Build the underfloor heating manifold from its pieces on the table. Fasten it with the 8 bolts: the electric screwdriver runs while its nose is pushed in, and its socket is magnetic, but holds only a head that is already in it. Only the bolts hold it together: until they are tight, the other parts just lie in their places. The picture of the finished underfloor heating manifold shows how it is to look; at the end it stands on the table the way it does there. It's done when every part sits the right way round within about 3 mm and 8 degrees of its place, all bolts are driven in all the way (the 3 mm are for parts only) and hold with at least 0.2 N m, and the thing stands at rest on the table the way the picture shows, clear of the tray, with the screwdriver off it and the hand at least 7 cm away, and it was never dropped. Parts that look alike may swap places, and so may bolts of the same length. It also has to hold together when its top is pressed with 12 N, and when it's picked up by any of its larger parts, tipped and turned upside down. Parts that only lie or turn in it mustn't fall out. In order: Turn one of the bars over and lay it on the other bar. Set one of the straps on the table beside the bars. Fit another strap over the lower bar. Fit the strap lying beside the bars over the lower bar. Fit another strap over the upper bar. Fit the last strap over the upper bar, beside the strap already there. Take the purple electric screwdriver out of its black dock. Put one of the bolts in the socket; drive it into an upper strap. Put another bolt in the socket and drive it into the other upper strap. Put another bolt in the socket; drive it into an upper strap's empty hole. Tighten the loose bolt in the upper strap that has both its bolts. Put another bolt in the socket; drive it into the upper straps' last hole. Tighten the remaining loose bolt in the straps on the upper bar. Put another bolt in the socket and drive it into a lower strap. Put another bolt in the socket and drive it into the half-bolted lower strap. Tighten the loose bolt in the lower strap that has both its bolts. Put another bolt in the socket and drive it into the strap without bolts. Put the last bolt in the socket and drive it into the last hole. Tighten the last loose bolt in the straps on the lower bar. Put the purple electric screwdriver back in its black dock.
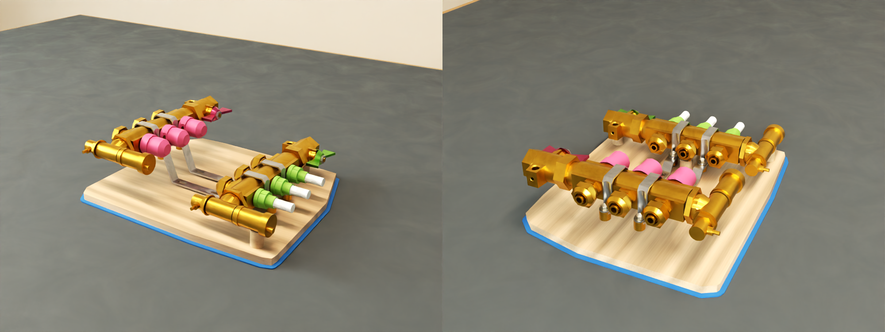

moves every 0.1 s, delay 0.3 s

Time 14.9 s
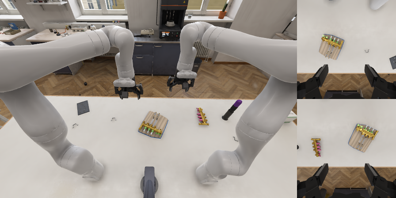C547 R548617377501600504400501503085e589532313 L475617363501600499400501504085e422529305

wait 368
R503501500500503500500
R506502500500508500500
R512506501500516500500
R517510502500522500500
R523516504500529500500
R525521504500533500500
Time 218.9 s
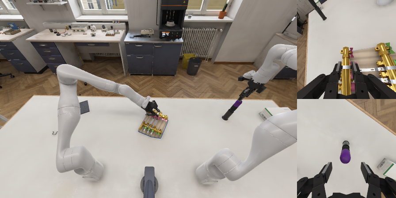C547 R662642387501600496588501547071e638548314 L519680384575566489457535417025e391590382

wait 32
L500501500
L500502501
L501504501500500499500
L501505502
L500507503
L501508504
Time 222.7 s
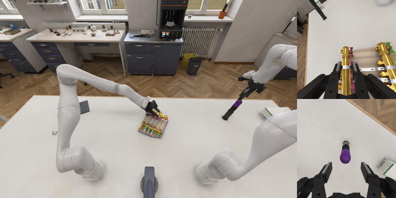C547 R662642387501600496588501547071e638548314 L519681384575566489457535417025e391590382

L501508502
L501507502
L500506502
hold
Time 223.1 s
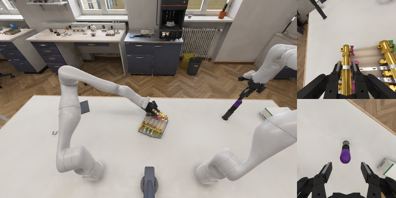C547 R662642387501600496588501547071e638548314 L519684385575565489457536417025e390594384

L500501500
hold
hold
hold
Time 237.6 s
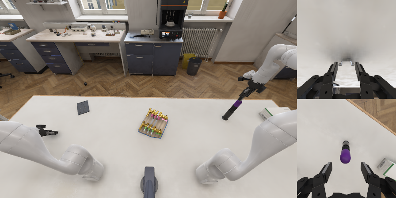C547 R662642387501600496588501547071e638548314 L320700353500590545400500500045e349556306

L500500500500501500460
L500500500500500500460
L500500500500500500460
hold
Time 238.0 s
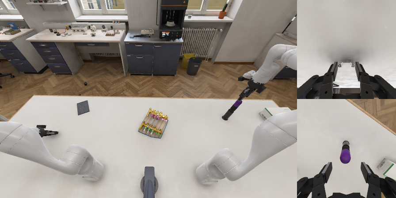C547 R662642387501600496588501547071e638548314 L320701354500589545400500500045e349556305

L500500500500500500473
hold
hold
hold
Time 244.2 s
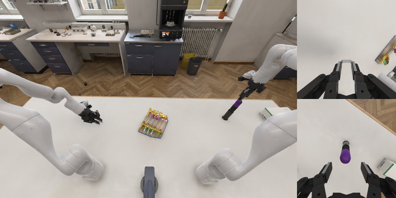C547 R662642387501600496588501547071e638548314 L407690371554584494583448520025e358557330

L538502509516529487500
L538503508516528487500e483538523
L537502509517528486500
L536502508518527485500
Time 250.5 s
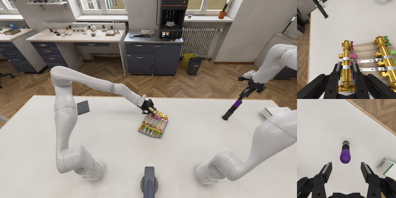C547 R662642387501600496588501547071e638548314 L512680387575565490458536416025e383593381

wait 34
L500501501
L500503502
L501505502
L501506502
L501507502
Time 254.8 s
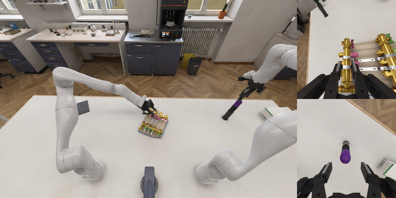C547 R662642387501600496588501547071e639548314 L512683389575565490458536416025e384595382

hold
hold
hold
hold
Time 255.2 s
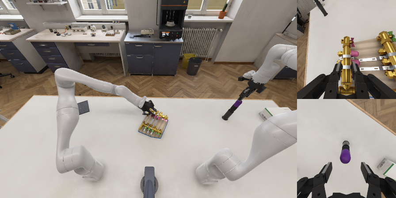C547 R662642387501600496588501547071e639548314 L513686389575565491458536416025e384597383

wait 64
L500500500500500500515
hold
hold
hold
R500501500
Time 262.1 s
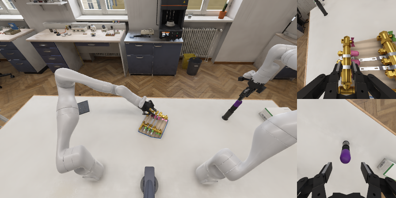C547 R662642387501600496588501547071e639548314 L513686389575565491458536416027e384597383

R499504500 L500497499
R498509499 L498493498
R498516499 L494487497498498501500
R499522499 L486484498495495503468
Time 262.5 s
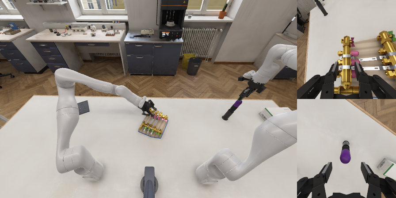C547 R662642387501600496588501547071e639548314 L513686389575565491459536416041e384597383

R499526499 L476483500491492505500
R499527500 L465486503487488506500
R500524500 L456490507484484508500
R500519500 L450495508483481509500
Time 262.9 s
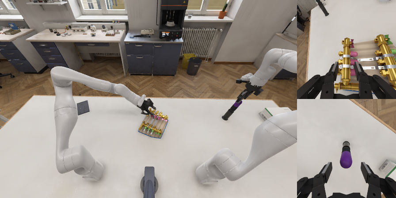C547 R662648387501600495588501547071e640549315 L510681388574566491461532414041e382591380

R500510500 L448498509483480510500
R499505500500500500460 L448501507482479510500
R500502501500500500460 L450501508483479509500
R500501501500500500460 L449503507484478509500
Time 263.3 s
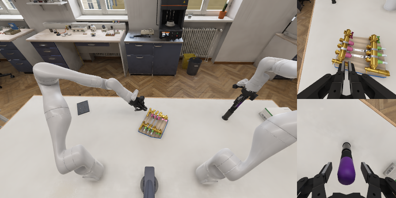C547 R662659387501600495588501547071e642552316 L492676391568573493480509402007e374580369

L449503507484478510500
R501499500500500500460 L449504507485477510500
R500500500500500500465 L449504508486476510500
L449504508486476510500e502485484
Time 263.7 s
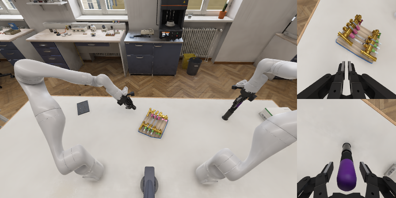C547 R661660387501600495588501547054e643552317 L470677394560580494512483402007e370570358

L448503507487476509500
L446505506488476509500
L447505507489475509500
L448505508489475510500
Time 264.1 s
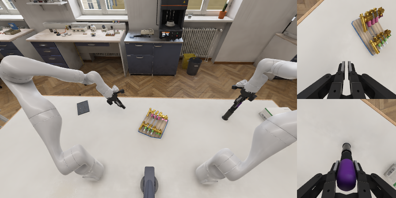C547 R661660387501600495588501547035e643552317 L448678397550587495548468419007e370562351

L449505508490474510500
L451505509491474509500
L449505509491474509500
L448506509492474509500
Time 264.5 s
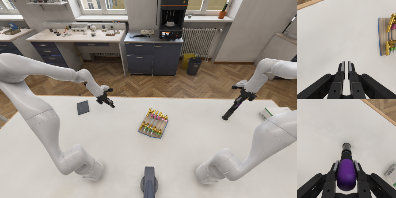C547 R661660387501600495588501547035e643552317 L425680400540592497578465449007e372557346

L448506509493474509500
L448506508494473509500
L449507508495473509500
L450507508495473509500
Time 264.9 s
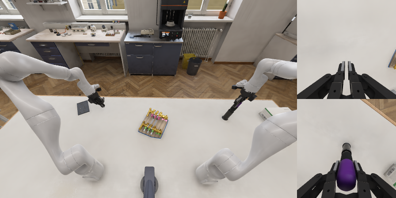C547 R661660387501600495588501547035e643552317 L403682404529596498595471488007e375555346

L451508507496473509500
L450509506497473509500
L450512505498473508500
L452513505499474508500e496511510
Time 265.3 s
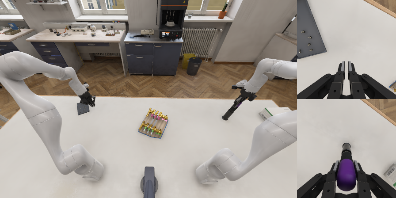C547 R661660387501600495588501547035e643552317 L381685407517599499594484529007e376556348

L457514505499477507500
L465513506500482506500
L476511504500488505500
L487508502500493503500
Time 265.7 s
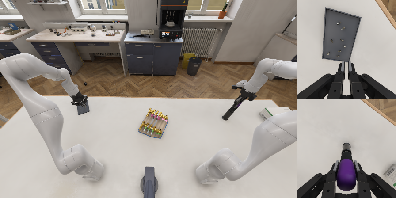C547 R661660387501600495588501547035e643552317 L360689410506600500576496565007e376560353

L496504501
hold
hold
hold
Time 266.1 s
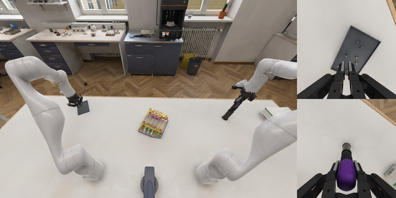C547 R661660387501600495588501547035e643552317 L348694412500600500561500579007e375564357

hold
hold
hold
hold
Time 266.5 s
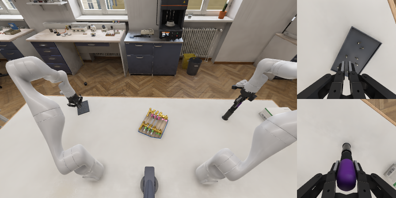C547 R661660387501600495588501547035e643552317 L348694412499600500561500579007e375565357

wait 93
L500502500
L500504500
L500507500500499500500
L500509500
L500511499
L500511500
L500507500
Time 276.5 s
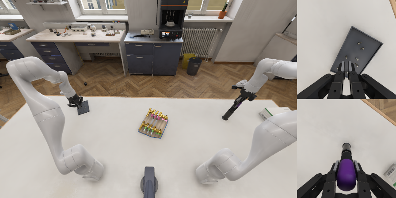C547 R661660387501600495588501547035e643552317 L348696412499600500561500580007e375565357

L500505500
L500503500
L501503500
L500500501500500500493
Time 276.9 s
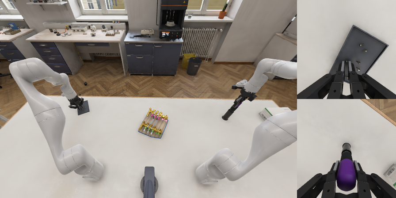C547 R661660387501600495588501547035e643552317 L348700412499600500560500580007e374567359

L500500500
hold
hold
hold
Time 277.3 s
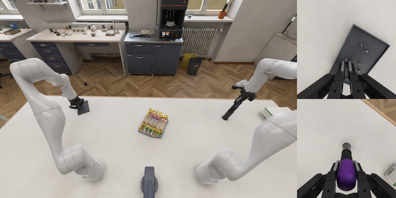C547 R661660387501600495588501547035e643552317 L348701412499600500560500580007e374568359

hold
hold
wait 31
R500498500 L501499500
R500496499 L501496499
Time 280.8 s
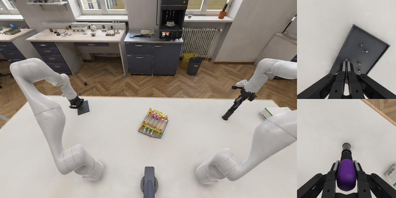C547 R661660387501600495588501547035e643552317 L348701412499600500560500580002e374568359

R501489499 L504490498500502499500
R501480500 L508484498501505498500
R500470501 L516481495501511494500
R499462500e492492493 L525478491502517491500
R499458500 L532481486503521489500
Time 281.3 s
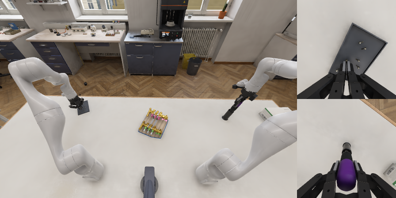C547 R662657387501600495588501547035e642551316 L350698411500600500562500578002e374567358

R501460500 L536484486505523487500
R498463500 L538489484505524486500
R492466500500499501500 L538491484506524486500
R485468500 L539492484507524486500
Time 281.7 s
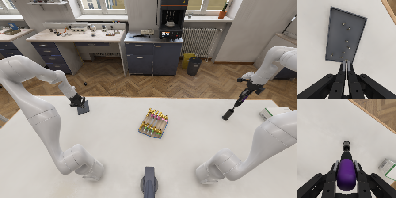C547 R661642387501600496588501547035e639548314 L361690407513599502580488559002e371561350

R476476498500498502500 L539494484509524486500
R467482497500496502500 L541496485511524486500e473508479
R460489495499495503500 L542498485512523486500
R457491495500496504500 L543498486513523486500
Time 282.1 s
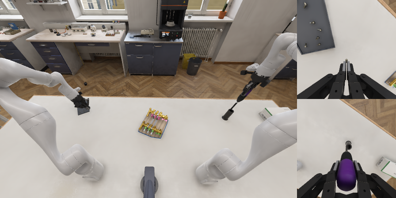C547 R657628387500600496588502548035e634545313 L377686400533594503591467525002e364559341

R454493495500496505500e487491490 L544498486515523486500
R452495495500495504500 L545498485517523485500
R450496495500494504500 L545497484518522485500
R448496496500495505500 L547497483519521485500
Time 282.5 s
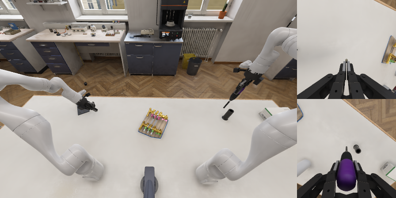C547 R640623385495600496584506554035e627541309 L395685393552585505585449486002e353563333

R447497496500495505500 L548498483521521486500
R446497496500494505500 L548498484522519486500
R447497495500494504500e488495495 L548497485523518486500
R448498495501495504500 L549497485523516486500
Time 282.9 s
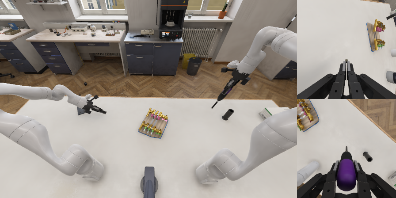C547 R618622383490599495579511560035e620537306 L415684386570571506562443446002e340573327

R449498496501495505500 L550498485523515486500
R448498496501495505500 L550499485523513487500
R448498496501495505500 L549500485523511488500
R448498495501495505500 L548500486522510488500
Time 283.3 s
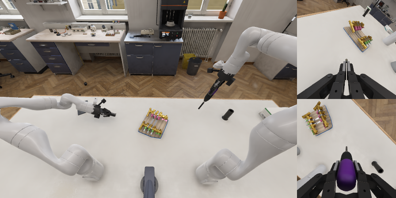C547 R595621381484599495573515567035e614534304 L436682380585553506533457416002e328593325

R450498494501495505500 L546500488520508490500
R450499494501494505500e495499503 L543500489517506492500
R450499495501494505500 L536501491512504494500
R449499495501495505500 L524502495507502496500
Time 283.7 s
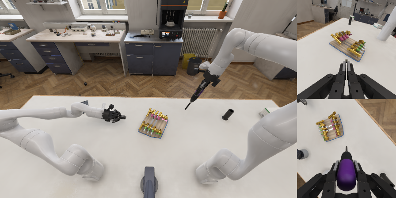C547 R573621379478597495567519572035e609533304 L457682374594535506512485402002e322621328

R448499494502495505500 L514502498504501498500
R448498494502495505500 L506502500
R448497495502495505500
R448498495502495505500e496503516
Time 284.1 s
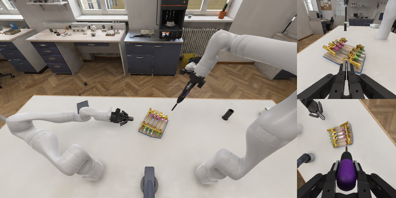C547 R551621376472596494559522578035e607533306 L470682371596526506506501400002e324637335

R447500496502495505500
R447501496502495505500
R447501496502495505500 L500500500
R449500496503495505500
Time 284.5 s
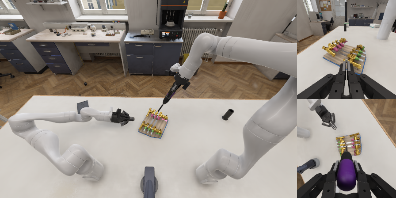C547 R528620374466594494552523582035e604533311 L471682371596526506506501400002e324639336

R451500497503496505500
R455500496502496505500
R463500496502497504500
R474500499502498503500
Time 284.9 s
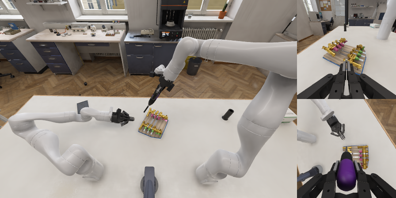C547 R506621372461592494544524587035e599536321 L471682371596526506506501400002e324639337

R484500500
R494500502
R499499501500499501500
hold
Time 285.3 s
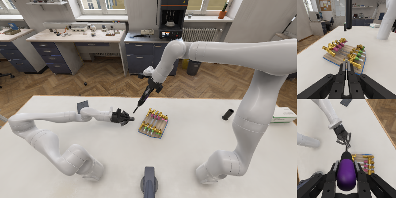C547 R491622370457590495539524589035e593537327 L471682371596526506506501400002e325639337

hold
R500499500
hold
hold
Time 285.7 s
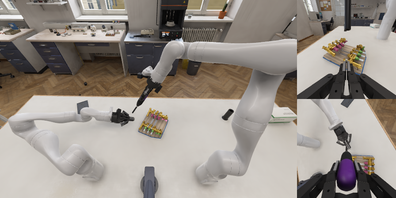C547 R491622371456590494538524589035e593538329 L471682371596526506506501400002e324639336

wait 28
R499499500500501499500
R494500500500502496500
R488501499499503492500
R483503499499505487500
R479504499500506484500
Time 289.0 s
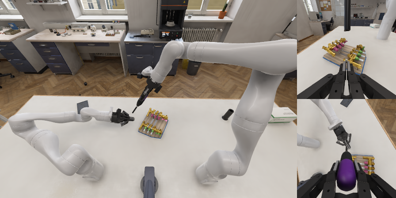C547 R490622371458590495539524589035e592538329 L471682371596526506506501400002e324639336

R476503499500506483500
R476504499500507482500
R476506499500507482500
R479506498501506485500
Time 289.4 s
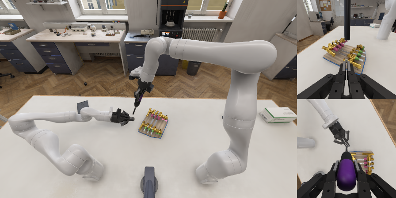C547 R482624371476597495549517585035e578540334 L471682371596526506506501400002e325639337

R485505499501504489500e456516499
R492502500501502495500
hold
hold
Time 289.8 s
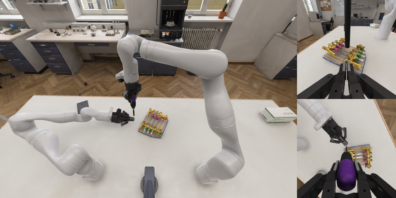C547 R473627370499600496560504580035e552549340 L471682371596526506506501400002e325639337

R500499500500500500500
hold
hold
hold
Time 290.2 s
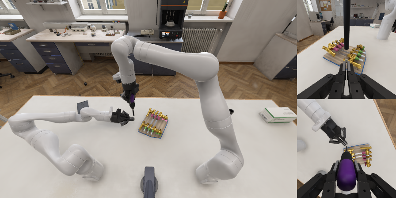C547 R472628371502600496561502580035e547551339 L471682371596526506506501400002e324639336

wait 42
R500500500
R500502500
R500506500
R501510501
R501512501
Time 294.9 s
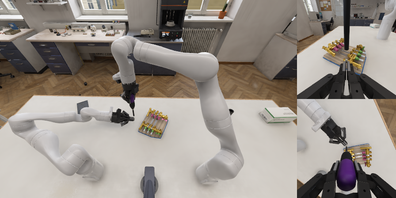C547 R472628371502600496560502580035e546551339 L471682371596526506506501400002e324639336

R501511500
R499509499
R500506499 L500499500
R500504500
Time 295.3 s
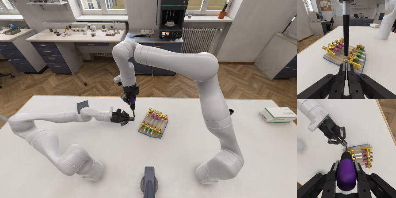C547 R472633371502600496561502580035e547551340 L471682371596526506506501400002e324639336

hold
R500500500
R500499499
hold
